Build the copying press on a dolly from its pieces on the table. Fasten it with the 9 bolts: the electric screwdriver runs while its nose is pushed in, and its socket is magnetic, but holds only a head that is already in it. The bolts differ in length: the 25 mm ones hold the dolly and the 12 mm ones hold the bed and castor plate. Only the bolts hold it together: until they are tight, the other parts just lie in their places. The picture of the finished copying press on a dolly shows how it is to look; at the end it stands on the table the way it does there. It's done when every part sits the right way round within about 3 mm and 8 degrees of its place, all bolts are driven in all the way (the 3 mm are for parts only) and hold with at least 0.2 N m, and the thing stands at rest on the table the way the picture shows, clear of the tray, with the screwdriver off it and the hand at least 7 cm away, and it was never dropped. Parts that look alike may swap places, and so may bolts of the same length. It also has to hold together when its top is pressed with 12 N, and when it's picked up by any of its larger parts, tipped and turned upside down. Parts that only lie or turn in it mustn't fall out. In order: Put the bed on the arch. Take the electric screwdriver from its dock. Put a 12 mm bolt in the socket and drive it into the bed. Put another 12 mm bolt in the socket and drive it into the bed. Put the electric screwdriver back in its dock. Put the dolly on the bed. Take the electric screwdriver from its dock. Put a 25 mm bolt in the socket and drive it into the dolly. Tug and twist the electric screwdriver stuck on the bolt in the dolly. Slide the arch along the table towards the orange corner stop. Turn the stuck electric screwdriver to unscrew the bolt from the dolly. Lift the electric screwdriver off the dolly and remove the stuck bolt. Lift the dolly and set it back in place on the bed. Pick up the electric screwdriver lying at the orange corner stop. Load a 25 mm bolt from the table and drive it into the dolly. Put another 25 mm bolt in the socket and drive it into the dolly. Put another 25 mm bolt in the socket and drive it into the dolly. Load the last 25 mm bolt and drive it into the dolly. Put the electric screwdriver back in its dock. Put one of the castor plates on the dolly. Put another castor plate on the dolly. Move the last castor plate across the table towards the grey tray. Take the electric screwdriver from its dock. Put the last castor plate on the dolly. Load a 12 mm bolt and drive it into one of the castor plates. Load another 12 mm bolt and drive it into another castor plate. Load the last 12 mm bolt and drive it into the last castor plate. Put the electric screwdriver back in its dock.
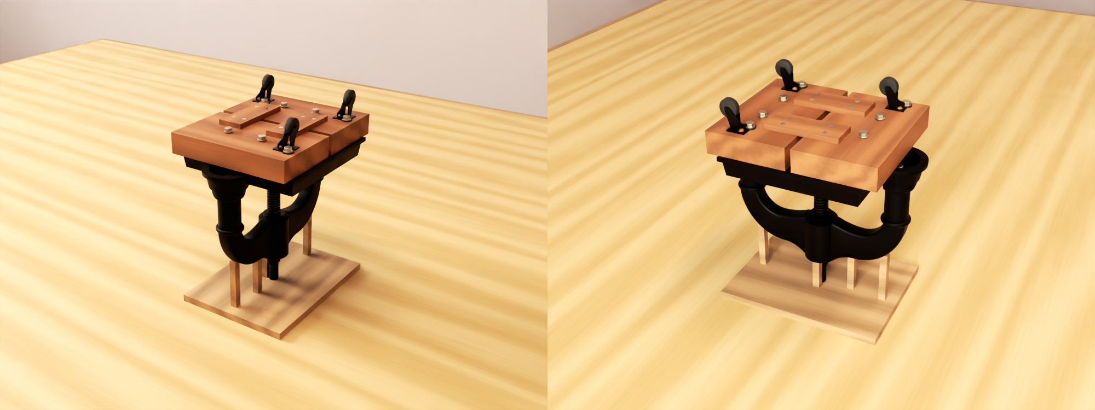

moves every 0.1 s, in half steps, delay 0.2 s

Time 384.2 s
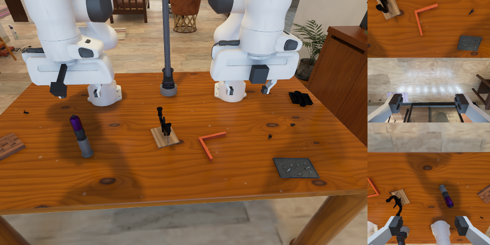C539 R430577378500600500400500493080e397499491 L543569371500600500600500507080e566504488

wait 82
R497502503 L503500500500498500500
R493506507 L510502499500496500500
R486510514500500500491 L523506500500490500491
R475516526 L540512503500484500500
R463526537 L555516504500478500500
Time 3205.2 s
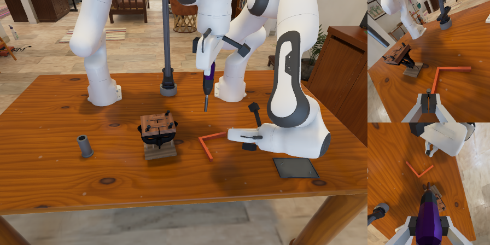C539 R521569404501600500467500406032e438514491 L544624396431537562572543555001e583529456

L456486507534492497500
L458488509534492497500
L456488513533494496500
L459488516533494496500
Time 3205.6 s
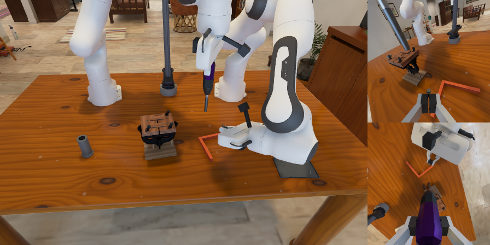C539 R521569404501600500467500406032e438514491 L535622398427524564569524569001e581532453

L461488517528496497500
L463488520523498497500
L469488520516498498500
L475490517510498499500
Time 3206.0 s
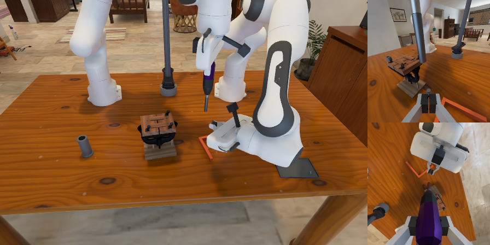C539 R521569404501600500467500406032e438514491 L526619401425511566566505575001e579533452

L482496513
L489498509
L496498504
hold
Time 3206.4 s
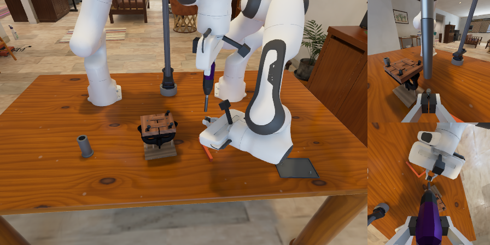C539 R521569404501600500467500406032e438514491 L521617405425508566566500575001e577531453

hold
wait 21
L500500500500500500509
hold
hold
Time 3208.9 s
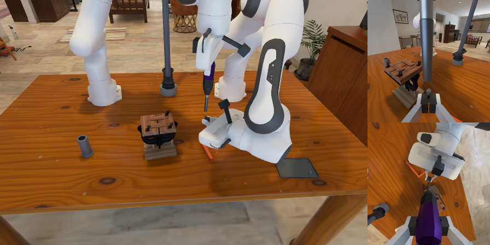C539 R521569404501600500467500406032e438514491 L521617405425508566566500575001e577531454

hold
hold
hold
hold
hold
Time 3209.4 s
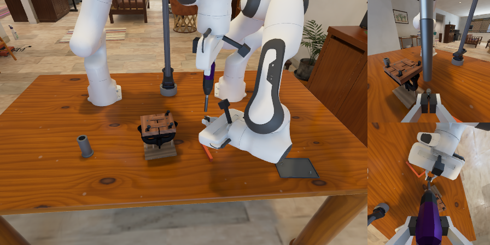C539 R521569404501600500467500406032e438514491 L521617405425508566566500575002e577531454

hold
hold
hold
hold
hold
hold
L500500500500500500509
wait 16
R500500500
R500504500
R499510501
R500514503
R501516501
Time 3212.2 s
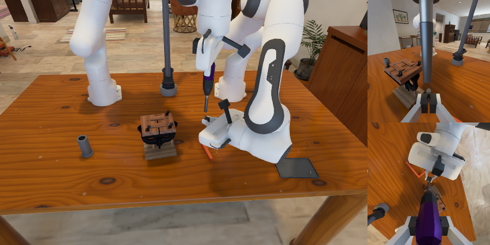C539 R521570404501600500467500406032e438514491 L521617405425508566566500575002e577531454

R501516501
R500514503
R500510503
R500508500
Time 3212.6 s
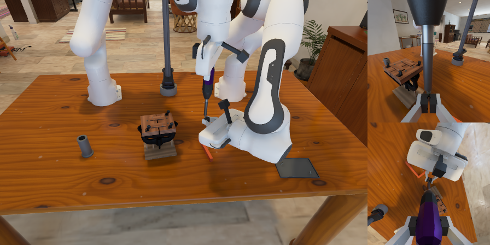C539 R521574405500600500467500406032e439514492 L521617405425508566566500575002e577531454

R500508500
R500510500
R501510501
R500510500
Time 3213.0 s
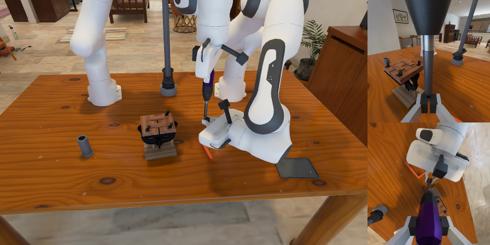C539 R521576405501600500467500406032e439514492 L521618405425508566566500575003e577531454

R500508500
hold
hold
R501504501
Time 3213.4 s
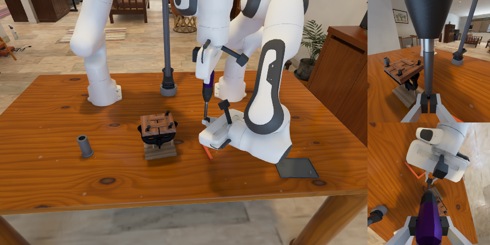C539 R522576405501600500467501406032e439514492 L521618405425508566566500575003e577531453

R500498500
R500496500
hold
L500498500
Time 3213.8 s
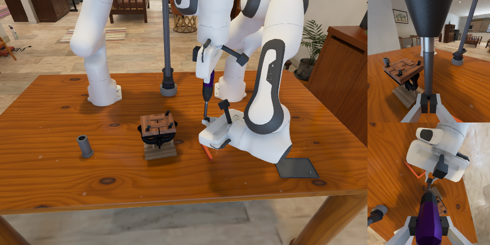C539 R522576405500600500467500406032e439514492 L521617405425508566566500575002e577531454

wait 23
R500502500
R500504500
R500506500
R500508500
R500510500
R500510500
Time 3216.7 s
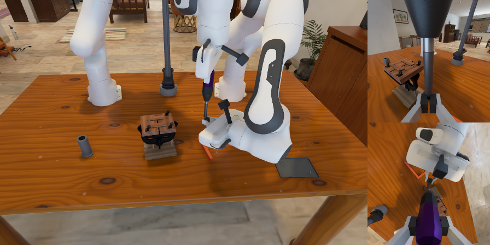C539 R522576405500600500467500406032e439514492 L521618405425508566566500575002e577531453

hold
hold
R500502500
R499496501
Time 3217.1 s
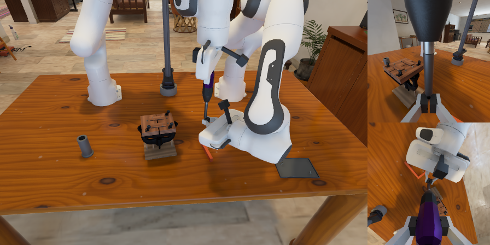C539 R522577405501600500467500406032e439514492 L521618405425508566566500575003e577531453

R499494501 L499498499500500500509
L500498500500500500500
hold
hold
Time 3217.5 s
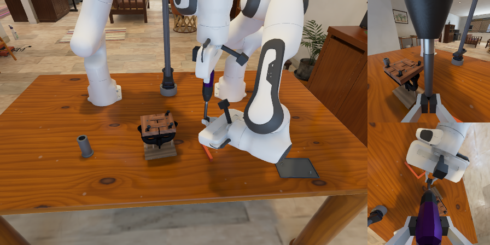C539 R522576405500600500467500406032e439514492 L521617405425508566566500575002e577531454

hold
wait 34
L501500499500500500514
R500498500 L501500499500500500513
hold
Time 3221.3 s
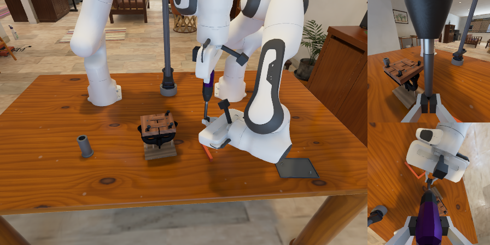C539 R522576405501600500467500406032e439514492 L521617405425508566566500575002e577531453

hold
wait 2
R500496500 L501500499
R500492500 L504502496
R497486500 L511504491
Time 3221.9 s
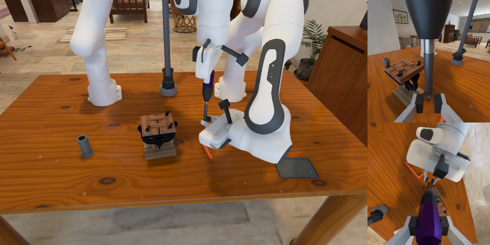C539 R522576405500600500467500406032e439514492 L521617405425508566566500575015e577531453

R490480499 L518506487501500496500
R477474497 L525508480501498490494
R463472495501500499500e463478497 L534510477503498486500
R448476493503500497500 L542512477504498479500
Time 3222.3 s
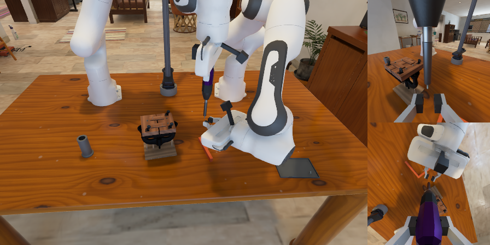C539 R521574405501600500467500406032e438514492 L523618403425509566566499575015e578533453

R432484492503500497500 L548514477505496472500
R422494493503500497500 L548512480505494469500
R419504491501500496500 L551514483505494466500
R424514489501500496500 L551514486505492466500
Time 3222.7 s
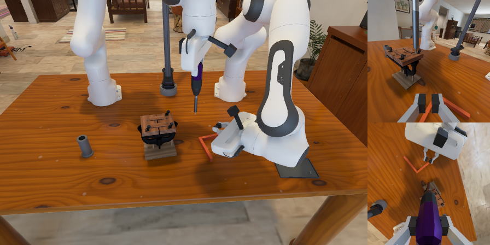C539 R510569403502600501467502406032e429508492 L532621398426518565563487576009e579533452

R431524491503500497500 L552514487505492466500
R442530493504500499500 L554514488504490465500
R455530495 L554514488503490466500
R470528496501502499500 L557514488504488467500
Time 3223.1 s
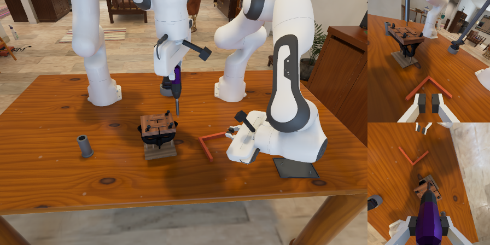C539 R492573401505600503467505406032e414502492 L545624394429536561551466579009e579530454

R483524497 L557514488504488467500
R493518499 L552512487503486466500
R497512500 L549516490503486466500
R499510499 L551516491503486469500
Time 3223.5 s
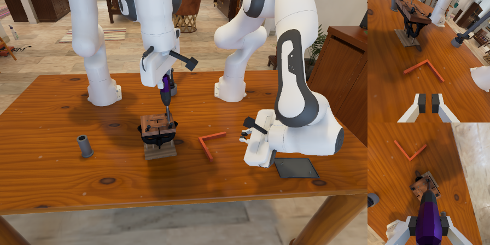C539 R486579400506600504466506406032e412501492 L556627392434549557536454581009e579528456

R500510500 L554516491503484469500
R500510500 L555516493501482467500
R500508500 L552514493500482469500
R500508500 L552514493498482470500
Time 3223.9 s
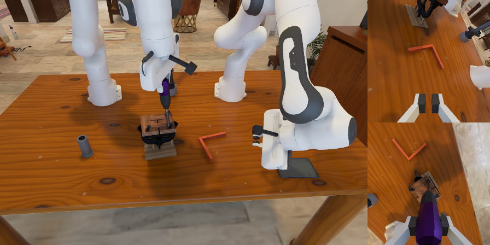C539 R486582400506600504467506406032e413502492 L567630390441563551513446583009e579526458

R500506500 L554514491498480470500
R500504500 L554516491498480470500
L554516491498478473500
R500500500 L554516491497478472500
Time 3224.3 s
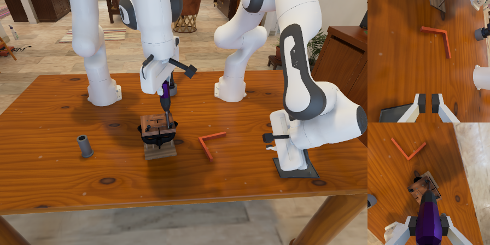C539 R486584400506600504466506406032e414502492 L579633388450576543488446583009e578524460

L555516493497478472500
L551516491496478473500
L554516491496476473500
L552518493494476475500
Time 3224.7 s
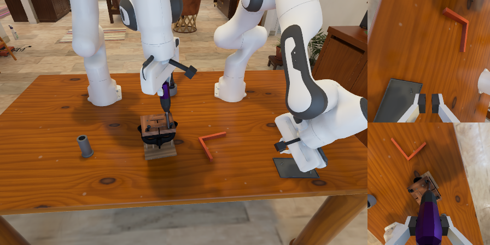C539 R486585400506600504466506406032e414502492 L590637386460585534464452580009e577523461

L552518493493474476500
L552518493493474476500
L552520493491474477500
L554524494491474477500
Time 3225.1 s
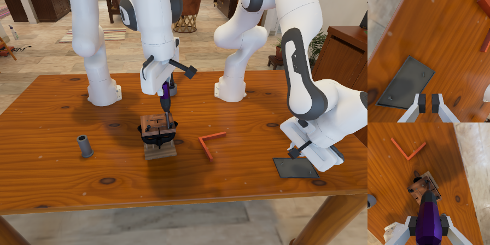C539 R486585400506600504466506406032e414502492 L604641384473594522438465571009e576522461

L551526494491474477500
L548528494490474479500
L545532497489474480500
L540534497487474482500
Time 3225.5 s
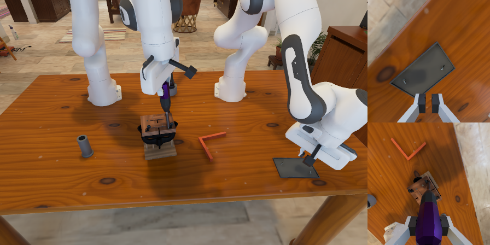C539 R486585400506600504466506406032e414502492 L614645383484598514423479560009e576524460

L533536496490478485500e483524480
L524538498493482487500
L516532498493488490500e480524480
L507522499494492494500
